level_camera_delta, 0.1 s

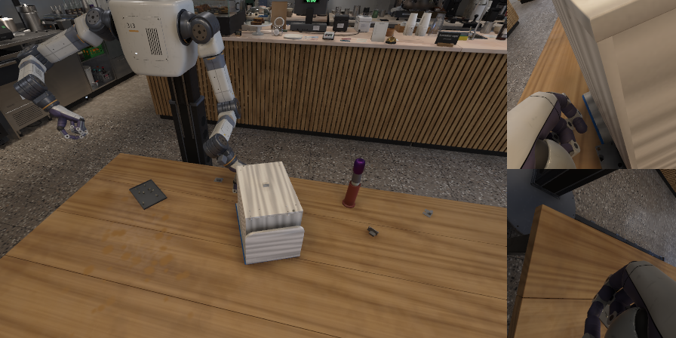R -707 528 852, 7 86 -50, 72 30 62, 0, tips 18 42 105, 19 54 107, 7 45 63, -10 43 56, -22 42 51. L -22 677 704, 5 94 -34, -99 1 -14, 29, tips 16 -16 107, 16 -78 107, 7 -43 74, -10 -40 66, -21 -39 60. Base. Camera 712, 0 62 79, 100 0 0

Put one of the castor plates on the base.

R500500500t501506497i501494497m500500500r499499500l501500500 L501517493500499501499t500500500i499500500m500500500r500500500l500500501 B500500500
